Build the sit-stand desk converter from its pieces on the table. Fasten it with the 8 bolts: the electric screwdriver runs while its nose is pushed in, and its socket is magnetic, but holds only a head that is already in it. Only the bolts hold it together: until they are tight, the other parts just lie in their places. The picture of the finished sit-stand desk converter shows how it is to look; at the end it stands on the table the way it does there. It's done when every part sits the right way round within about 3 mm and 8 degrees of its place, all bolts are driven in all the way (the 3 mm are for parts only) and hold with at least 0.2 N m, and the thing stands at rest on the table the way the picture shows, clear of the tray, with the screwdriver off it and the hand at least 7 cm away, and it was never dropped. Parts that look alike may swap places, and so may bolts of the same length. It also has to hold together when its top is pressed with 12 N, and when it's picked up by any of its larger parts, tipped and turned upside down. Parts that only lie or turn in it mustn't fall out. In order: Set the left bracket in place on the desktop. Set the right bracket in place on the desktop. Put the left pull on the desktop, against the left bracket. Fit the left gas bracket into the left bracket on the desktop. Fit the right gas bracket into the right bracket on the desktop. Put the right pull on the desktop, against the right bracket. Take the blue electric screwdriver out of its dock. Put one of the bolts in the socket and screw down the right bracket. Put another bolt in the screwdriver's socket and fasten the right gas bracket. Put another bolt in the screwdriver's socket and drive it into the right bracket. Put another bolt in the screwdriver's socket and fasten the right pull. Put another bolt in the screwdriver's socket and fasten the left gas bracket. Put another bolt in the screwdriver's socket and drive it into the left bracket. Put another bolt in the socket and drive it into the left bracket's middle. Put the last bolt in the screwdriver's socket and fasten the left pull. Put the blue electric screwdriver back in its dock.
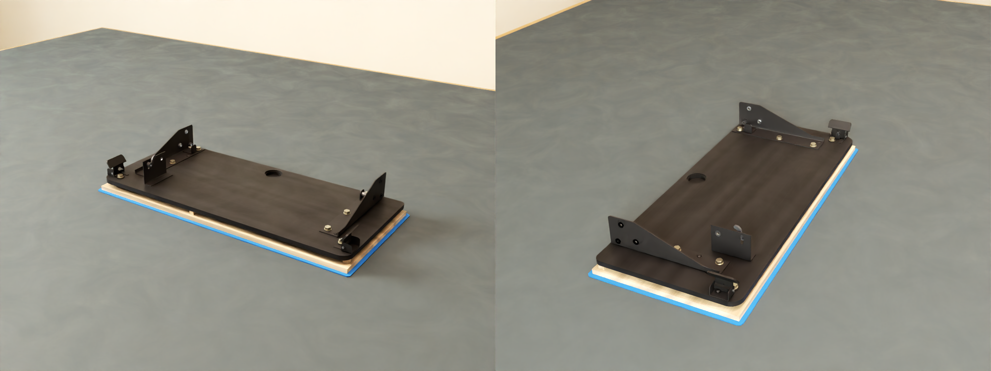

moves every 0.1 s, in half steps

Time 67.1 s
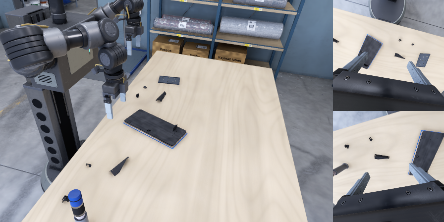C536 R464636439500600500524500597110e417562400 L468617541500600500524500597110e478547602

hold
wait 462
R500502500500496500500
R500506497500488500500e496494502
R500514497500478500500e493488503
R501520496500468500500e492484504
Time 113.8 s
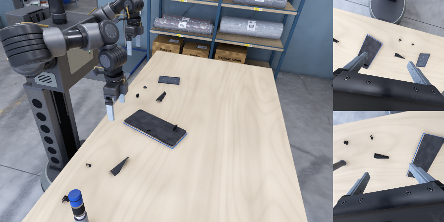C536 R464638439500600500513500599110e417561400 L468617541500600500524500597110e478547602

R500526493500456500500e491480509
R501530491500446500500e493482510
R500534490500440500500
R500536490500440500500
R501536488500440500500e506514492
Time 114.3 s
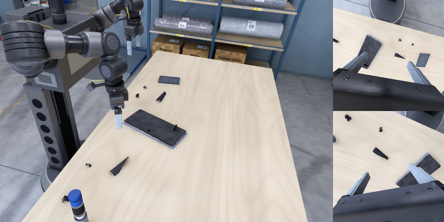C536 R464645437500600500469500595110e416559401 L468617541500600500524500597110e478547602

R503536490500440500500
R500536490500438500500
R500538490501438498500
R501536488501438498500
R500538490500440500500
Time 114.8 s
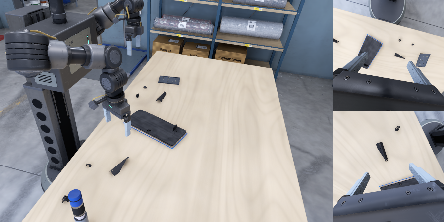C536 R464655434500600501424500565110e418564398 L468617541500600500524500597110e478547602

R500536490498440499500
R500538490498438499500
R500536490500438500500
R501538488500438500500e507536487
R501536488500438500500
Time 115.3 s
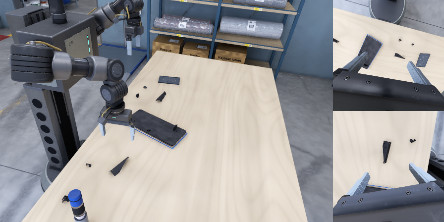C536 R464666431500600500400500510110e420571396 L468617541500600500524500597110e478547602

R500536490500438500500
R501534491500440500500
R501536491500440500500
R503538490500438500500e504538488
R501538488500438500500
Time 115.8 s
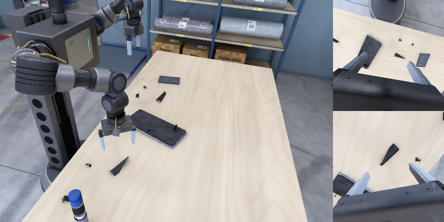C536 R465675428499600500410500456110e422578394 L468617541500600500524500597110e478547602

R501538488501440498500
R503538490500442497500
R500540493498452499500e506532492
R499542494500462500500
R501544496500474500500
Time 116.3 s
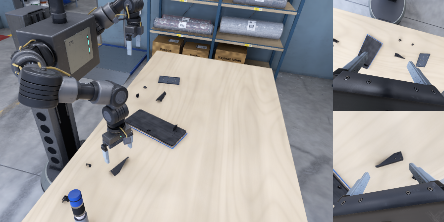C536 R465686426500600500437500423110e423587392 L468617541500600500524500597110e478547602

R502546497500484500500e507536497
R503538500500492500500e503542495
R500532500
R500522500
R499516502
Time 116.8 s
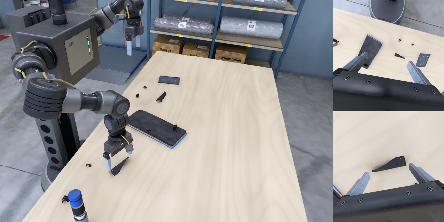C536 R465694425500600500441500419110e425595392 L468617541500600500524500597110e478548602

hold
hold
R500500500
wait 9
R500500500
R500502500
R498508499
R498514499
